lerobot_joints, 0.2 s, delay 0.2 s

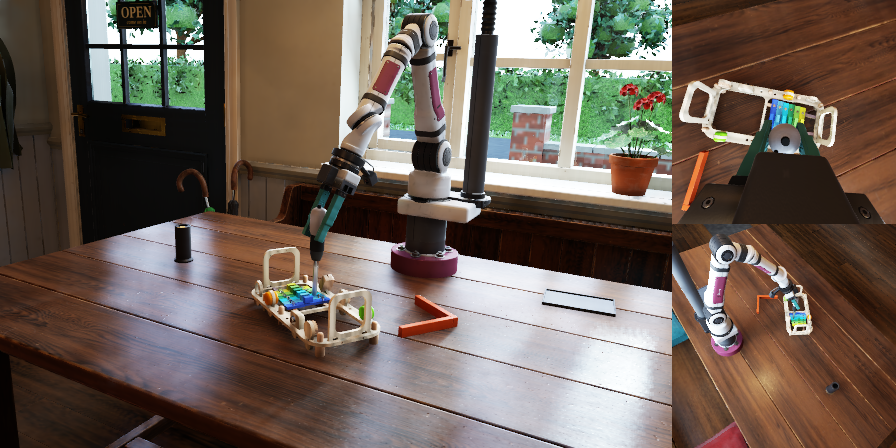R joints 6 14 124 -38 23 42, 404 -89 167, 39 -22 -89, -44 -90 3, 35. Camera 1375 488 471, -85 -46 -24, -49 87 3
{"j1.pos": 6.4, "j2.pos": 14.4, "j3.pos": 124.1, "j4.pos": -38.4, "j5.pos": 22.9, "j6.pos": 42.1, "grip.pos": 43}

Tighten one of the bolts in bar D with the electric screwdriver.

{"j1.pos": -0.3, "j2.pos": 18.1, "j3.pos": 119.3, "j4.pos": -50.1, "j5.pos": 32.9, "j6.pos": 50.8, "grip.pos": 1}
